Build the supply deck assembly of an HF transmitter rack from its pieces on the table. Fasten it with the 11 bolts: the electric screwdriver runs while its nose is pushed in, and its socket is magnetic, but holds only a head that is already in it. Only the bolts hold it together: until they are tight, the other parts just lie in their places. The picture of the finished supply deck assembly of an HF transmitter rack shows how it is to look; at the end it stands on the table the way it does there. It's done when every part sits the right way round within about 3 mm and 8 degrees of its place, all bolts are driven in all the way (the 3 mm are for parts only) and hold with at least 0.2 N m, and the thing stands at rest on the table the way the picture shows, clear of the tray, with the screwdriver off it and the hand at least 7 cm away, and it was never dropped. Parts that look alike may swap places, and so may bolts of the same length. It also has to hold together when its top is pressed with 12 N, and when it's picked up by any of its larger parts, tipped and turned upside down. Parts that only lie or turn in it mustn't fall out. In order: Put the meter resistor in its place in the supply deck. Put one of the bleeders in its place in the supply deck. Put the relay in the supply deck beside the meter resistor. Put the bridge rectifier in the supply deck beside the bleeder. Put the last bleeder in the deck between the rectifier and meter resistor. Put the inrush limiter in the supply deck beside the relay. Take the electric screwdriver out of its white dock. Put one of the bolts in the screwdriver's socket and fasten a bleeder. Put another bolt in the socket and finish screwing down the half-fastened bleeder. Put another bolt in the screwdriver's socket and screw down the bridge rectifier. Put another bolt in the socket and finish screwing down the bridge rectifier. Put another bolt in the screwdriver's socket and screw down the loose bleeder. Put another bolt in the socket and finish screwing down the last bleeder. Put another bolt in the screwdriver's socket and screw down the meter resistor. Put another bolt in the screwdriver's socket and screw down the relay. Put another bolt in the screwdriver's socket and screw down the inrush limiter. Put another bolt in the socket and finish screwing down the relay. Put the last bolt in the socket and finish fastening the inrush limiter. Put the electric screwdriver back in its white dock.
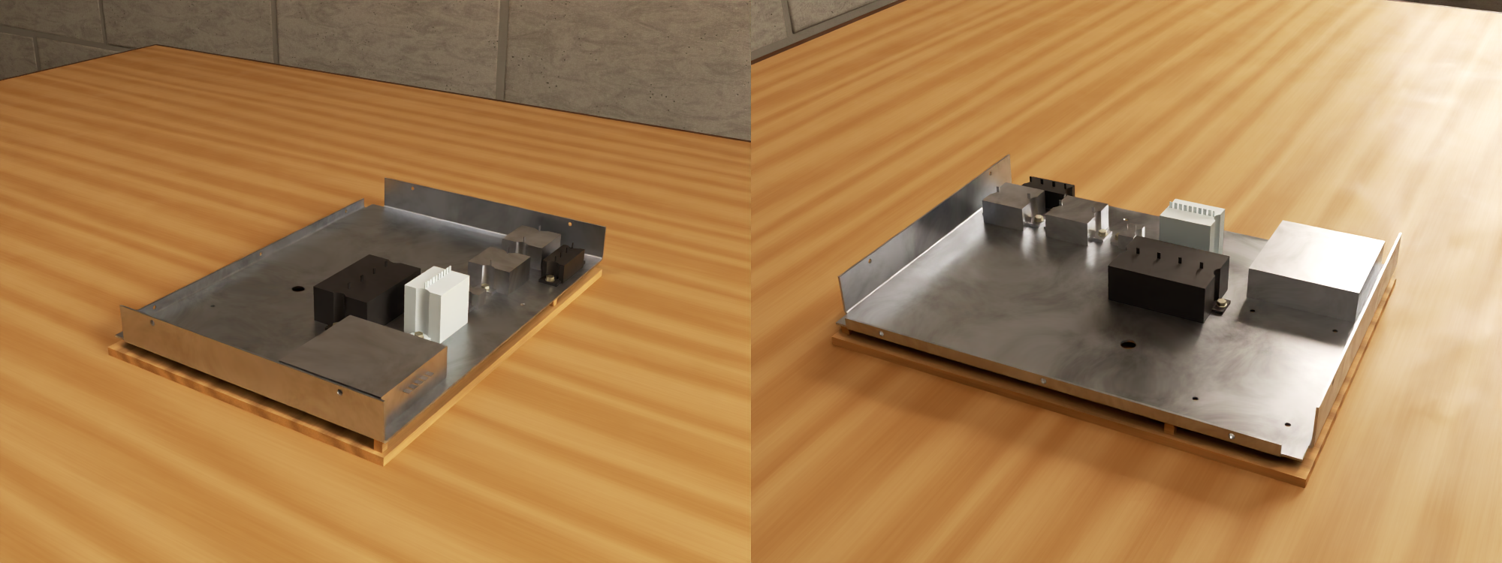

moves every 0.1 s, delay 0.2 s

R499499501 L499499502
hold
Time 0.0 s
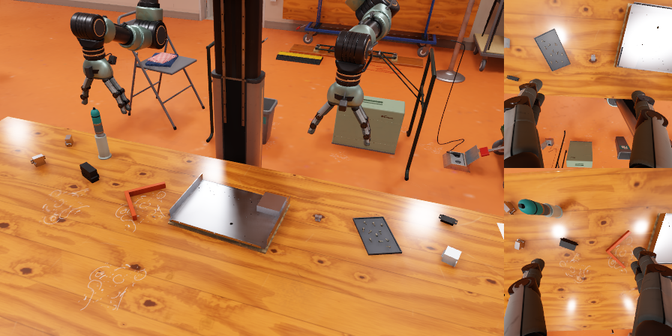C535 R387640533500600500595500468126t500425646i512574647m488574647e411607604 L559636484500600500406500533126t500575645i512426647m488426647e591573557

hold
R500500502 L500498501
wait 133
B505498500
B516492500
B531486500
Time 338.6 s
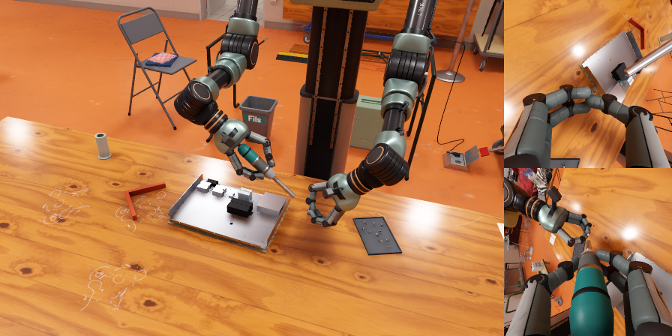C535 R508643453573564476432567471019t500482645i512519646m488517646e492600542 L537669441440577521465451580000t500505629i512496630m488497630e599598500

R501500501 L499498500
R501500500
R502500501 L500498501
R502499501 L499498501
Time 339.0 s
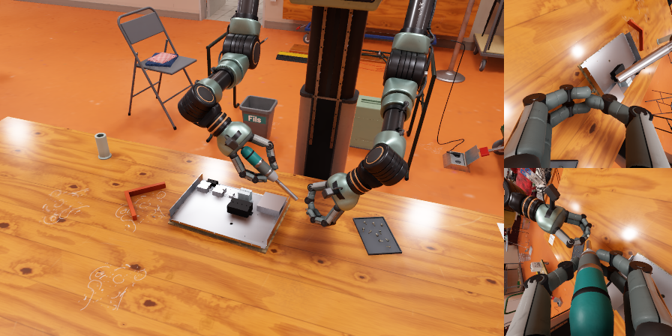C535 R510645452572565476431566471019t500482645i512519646m488517646e493600542 L537669441439577521465450579000t500505629i512496630m488497630e599597500

R502500501 L499498501501499500500
hold
hold
hold
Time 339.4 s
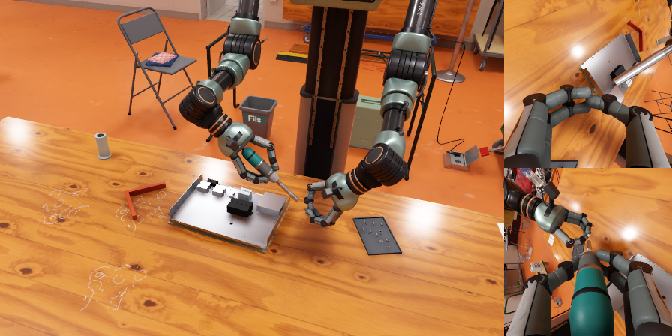C535 R510645452572565476431566471019t500482645i512519646m488517646e493600542 L536669441439576522464450579000t500505629i512496630m488497630e598597499

hold
L500499502
hold
hold
hold
L501499501
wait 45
R501499501
R504501499
R506502498
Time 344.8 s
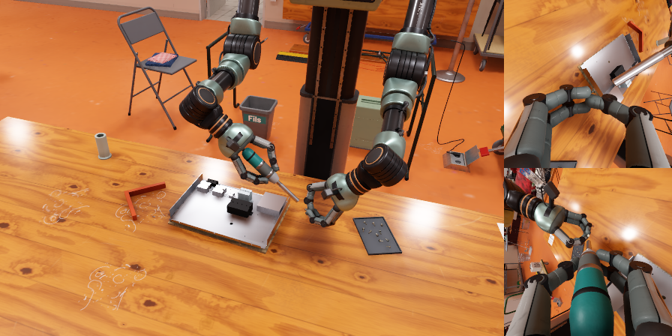C535 R510645452572565476431566471019t500482645i512519646m488517646e493600542 L536669441439576522464449578000t500505629i512496630m488497630e598597499

R505502498
R503501500
R502500501
R501499501
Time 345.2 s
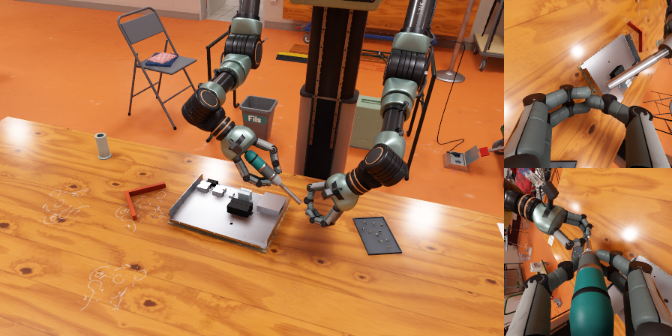C535 R512647451572565476431566471019t500482645i512519646m488517646e494600541 L536669441439576522464449578000t500505629i512496630m488497630e598597499

hold
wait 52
R501499500
R503499497
R504499495
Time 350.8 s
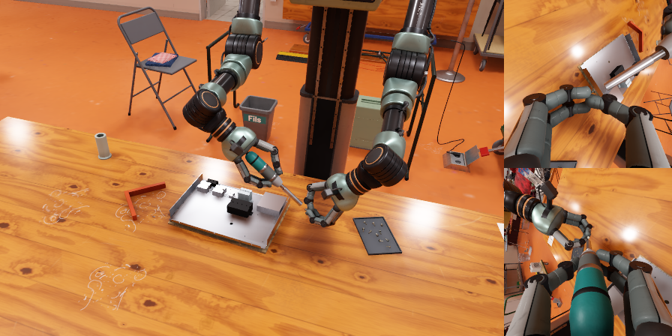C535 R512647451572565476431566471019t500482645i512519646m488517646e494600540 L536669441439576522464449578000t500505629i512496630m488497630e598597499

R505500496
R505500497
R503500499
R502500500499500500500
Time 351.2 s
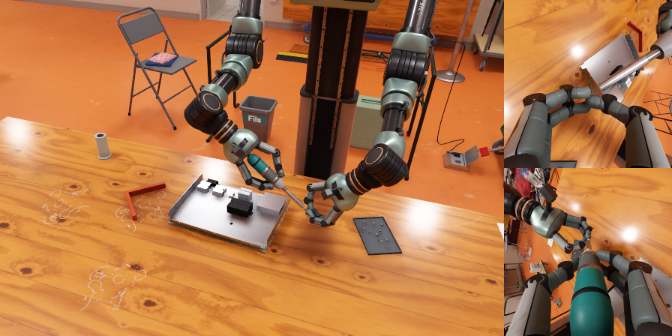C535 R514648449572565476431566471019t500482645i512519646m488517646e495599539 L536669441439576522464449578000t500505629i512496630m488497630e598597499

R502500501498498501500 L500498502
R502499501495496502500
R501499501491492503500 Li500502499
R500500501487488504500
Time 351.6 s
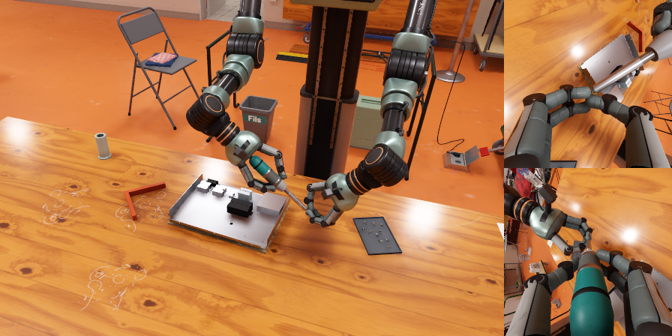C535 R515648448572565476431565468019t500482645i512519646m488517646e496599538 L536669441439576522464449578000t500505629i512495630m488497630e599597499

R500499500483485506500
R500499501480483507500 Lt500497499
R501499502479482507500
R500499502480482507500 Lt500498499
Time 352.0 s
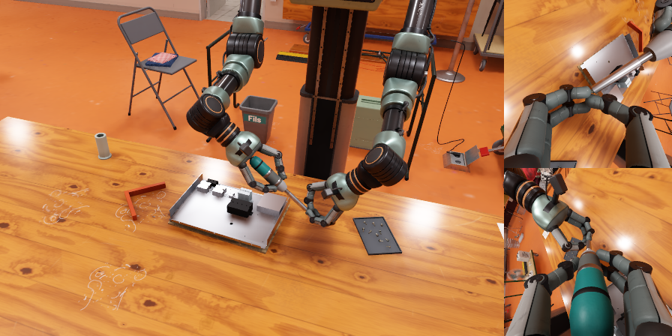C535 R515649447572565476435551443019t500482645i512519646m488517646e496598538 L536669441439576522464449578000t500505629i512495630m488497630e598597499

R500499502480482507500
R499500502480482507500
R499500501480482507500 Lt500497498i500503499m500503499
R499500499479482507500
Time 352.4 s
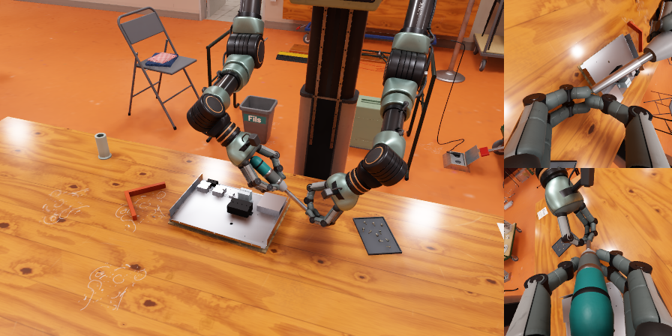C535 R515649448572565476448527419019t500482645i512519646m488517646e496599538 L536669441439576522464449578000t500505629i512495630m488497630e598597499

R500498499479482507500 Lm500503498
R500498500480482507500 Lt500498499i500502499m500502499
R501498501479481507500
R501499501479482507500
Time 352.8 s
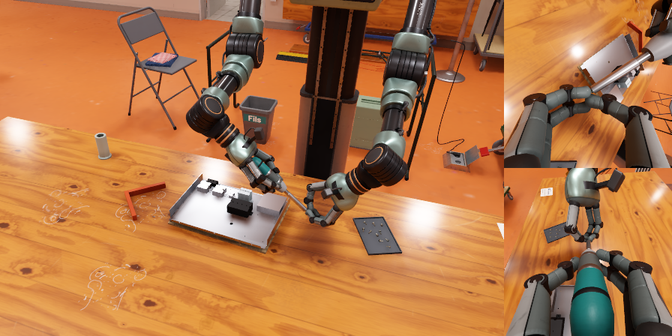C535 R514649447572565475474492404019t500482645i512519646m488517646e495598537 L536669441439576522464449578000t500505629i512496630m488497630e598597499

R501499501480483507500
R501499500480483507500
R501499500481483506500
R501499500484486505500
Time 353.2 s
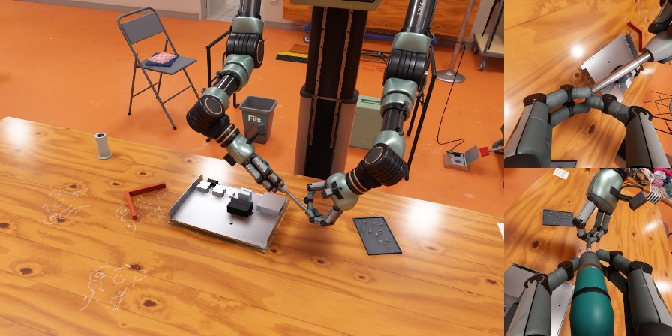C535 R515649447572565475503462408019t500482645i512519646m488517646e495598537 L536669441439576522464449578000t500505629i512496630m488497630e598597499

R501498500488490504500
R501498501493494503500
hold
hold
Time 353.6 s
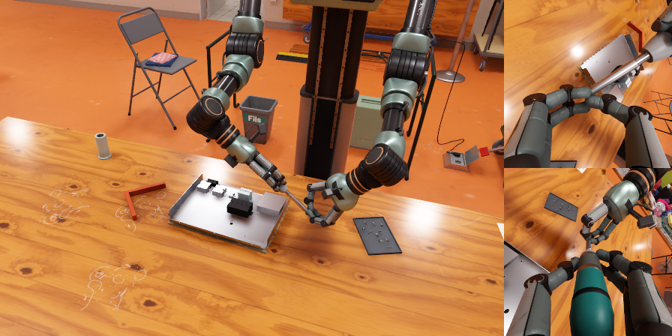C535 R515650447572565475521445419019t500482645i512519646m488517646e495598537 L536669441439576522464449578000t500505629i512495630m488497630e599597499

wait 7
Lt500499499
hold
hold
Li500501499m500501499
R501498501500501499500
R500498502511511496500 Li500501500
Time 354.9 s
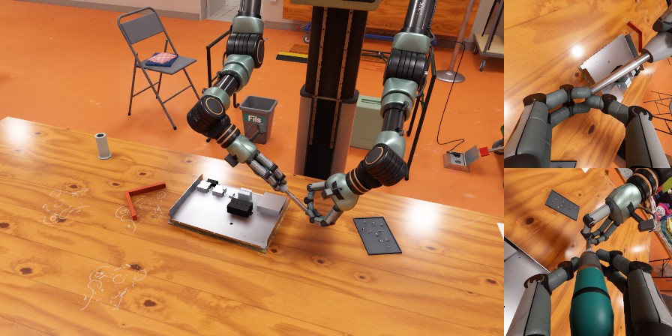C535 R515649447572565475524444421019t500482645i512519646m488517646e495598537 L536669441439576522464449578000t500505629i512496630m488497630e599597499

R499497503526524491500
R499496503535531488500
R498496503536532487500
R498495503536533487500
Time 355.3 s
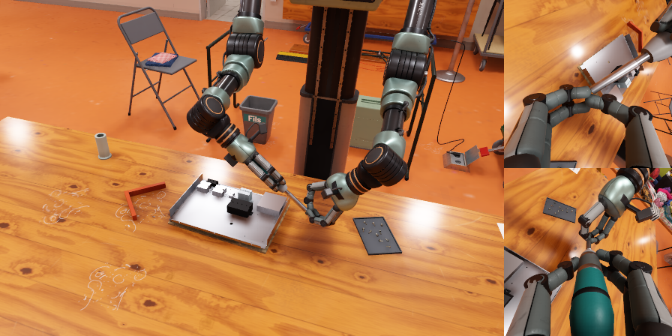C535 R514649447572565475499465406019t500482645i512519646m488517646e495598537 L536669441439576522464449578000t500505629i512496630m488496630e598597499

R497494504536533487500
R497494504537533487500
R497494504537533487500 L501499501t500499500m500501500
R498496506536533488500
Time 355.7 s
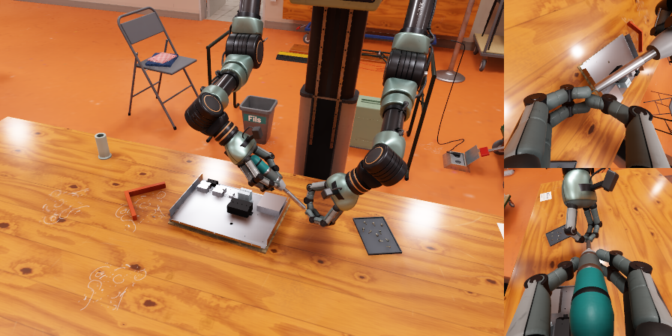C535 R513648448572565476453521414019t500482645i512519646m488517646e495599538 L536669441439576522464449578000t500505629i512496630m488496630e598597499

R499499508536532488500
R500500507525522491500
hold
hold
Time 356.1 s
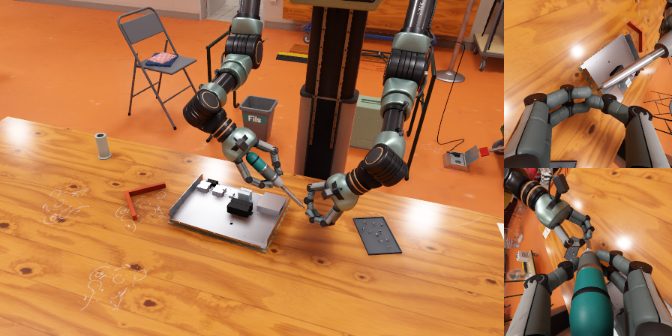C535 R513647450573564476431564465019t500482645i512519646m488517646e494600541 L536669441439576522464449578000t500505629i512496630m488496631e598597499

hold
hold
hold
hold
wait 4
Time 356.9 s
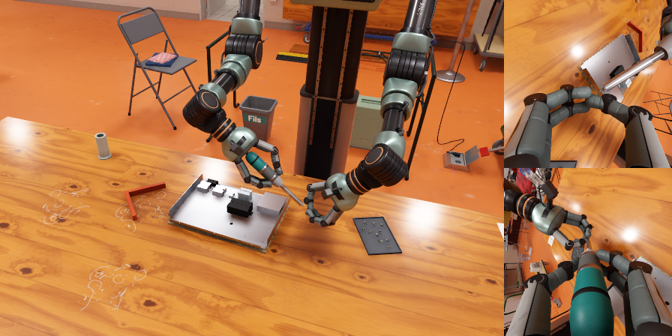C535 R513647451573564476431566470019t500482645i512519646m488517646e494600541 L536669441439576522464449578000t500505629i512496630m488496631e598597499

hold
hold
hold
hold
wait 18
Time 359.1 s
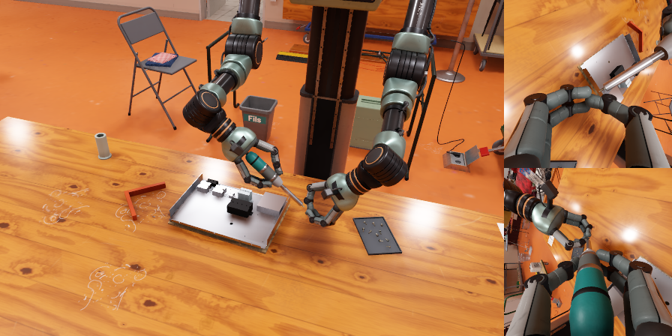C535 R513647451573564476431566470019t500482645i512519646m488517646e494600541 L536669441439576522464449578000t500505629i512496630m488496631e598597499

hold
hold
hold
hold
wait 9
